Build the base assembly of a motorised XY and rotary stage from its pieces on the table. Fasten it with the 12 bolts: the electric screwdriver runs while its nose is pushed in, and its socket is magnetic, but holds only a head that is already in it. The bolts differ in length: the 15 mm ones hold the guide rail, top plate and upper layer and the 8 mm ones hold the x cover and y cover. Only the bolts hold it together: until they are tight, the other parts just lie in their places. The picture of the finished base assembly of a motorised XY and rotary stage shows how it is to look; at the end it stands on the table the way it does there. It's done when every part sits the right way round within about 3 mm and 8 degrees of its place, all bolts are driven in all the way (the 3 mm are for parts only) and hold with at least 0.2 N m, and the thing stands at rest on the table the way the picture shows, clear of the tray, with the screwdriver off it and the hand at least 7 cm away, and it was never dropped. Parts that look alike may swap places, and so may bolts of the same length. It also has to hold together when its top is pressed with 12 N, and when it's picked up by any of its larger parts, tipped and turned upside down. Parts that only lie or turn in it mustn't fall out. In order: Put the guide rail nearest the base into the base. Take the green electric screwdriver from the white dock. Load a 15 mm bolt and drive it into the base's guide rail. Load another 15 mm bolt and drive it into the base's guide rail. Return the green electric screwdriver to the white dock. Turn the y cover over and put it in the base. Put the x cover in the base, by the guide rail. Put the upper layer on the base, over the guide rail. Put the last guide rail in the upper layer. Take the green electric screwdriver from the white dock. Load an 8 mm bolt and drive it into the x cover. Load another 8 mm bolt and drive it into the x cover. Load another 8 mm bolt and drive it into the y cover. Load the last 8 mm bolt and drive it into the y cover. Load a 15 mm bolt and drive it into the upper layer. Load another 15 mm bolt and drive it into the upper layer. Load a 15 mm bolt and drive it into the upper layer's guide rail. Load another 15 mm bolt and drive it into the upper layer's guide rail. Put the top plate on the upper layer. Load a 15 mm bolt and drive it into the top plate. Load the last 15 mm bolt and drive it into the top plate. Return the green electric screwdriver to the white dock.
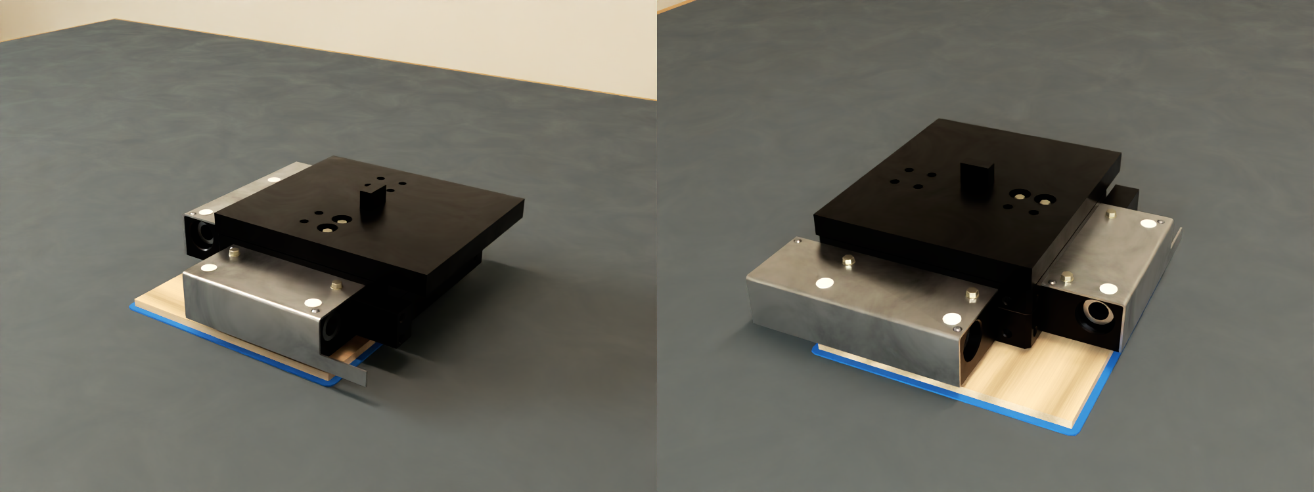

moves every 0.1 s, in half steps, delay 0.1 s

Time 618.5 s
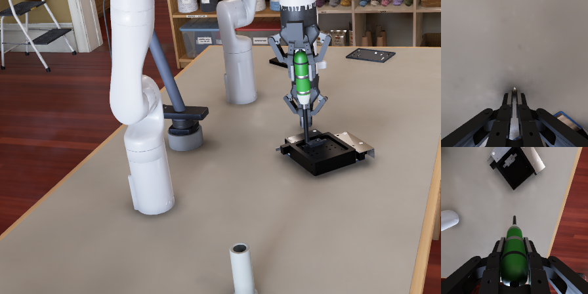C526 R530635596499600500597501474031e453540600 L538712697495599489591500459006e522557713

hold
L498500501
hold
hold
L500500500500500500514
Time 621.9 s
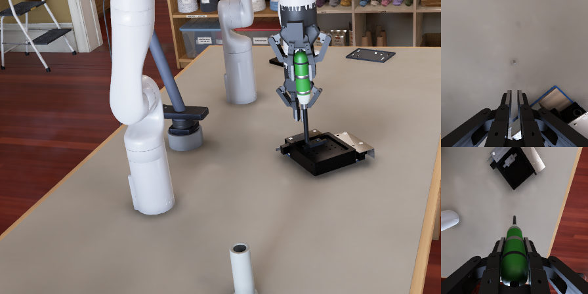C526 R530635596499600500597501474031e454541600 L534701687500600499591500459010e494557706

L498510494
hold
hold
hold
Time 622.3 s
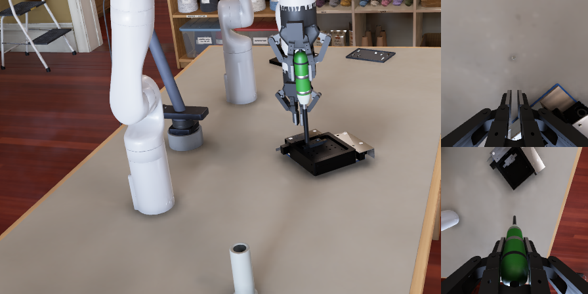C526 R530635596499600500597501474031e453540600 L533703686500600500591500459010e494558704

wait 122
L499500503
L501504508500500500490
L505510519
L512518532
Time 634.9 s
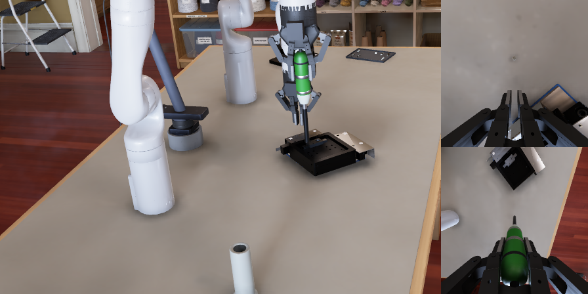C526 R530635596499600500597501474031e453540600 L533704687500600500591500459000e495558704

L517526539
L516528537
L512524525
L507518512
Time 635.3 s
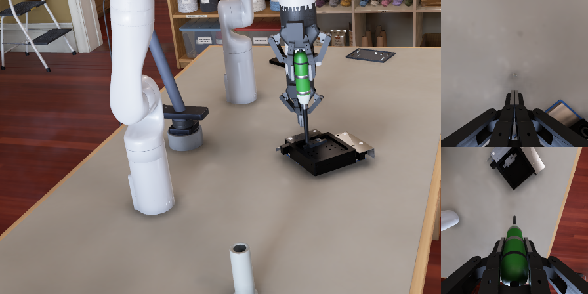C526 R530635596500600500597501474031e453540601 L536708693500600500591500459000e502558704

L501510504
L501504502
hold
hold
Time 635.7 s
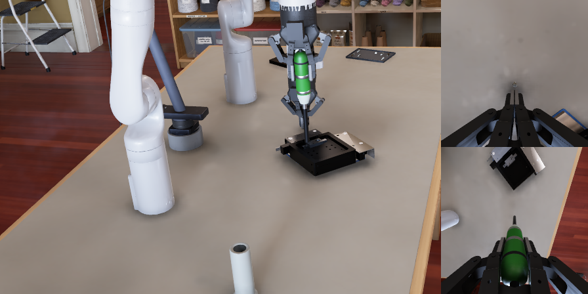C526 R530635596499600500597501474031e453540600 L537711695500600500591500459000e505559703

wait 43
L501502502
L501502504
L502500506
L502498506
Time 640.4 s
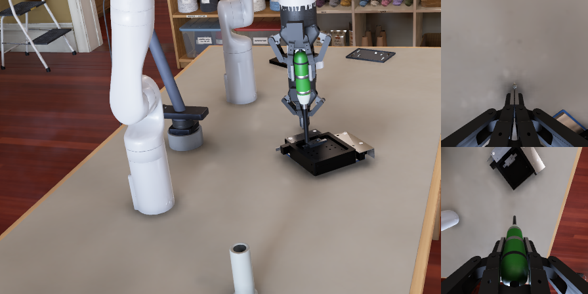C526 R530635596499600500597501474031e453540600 L537711696500600500591500459000e506559703

L502498506
L503500507
L504500505
L504500505
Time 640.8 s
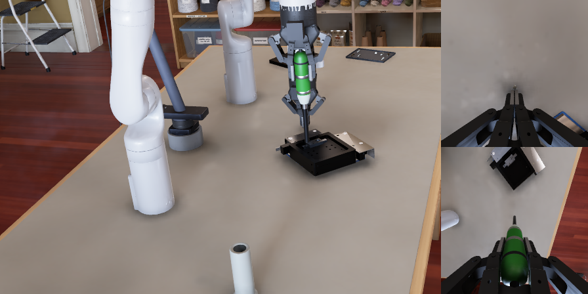C526 R530635596499600500597501474031e453540600 L538711697500600500591500459000e506559703

hold
hold
L500500500
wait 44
L499498503500500500514
L500496504496496501510
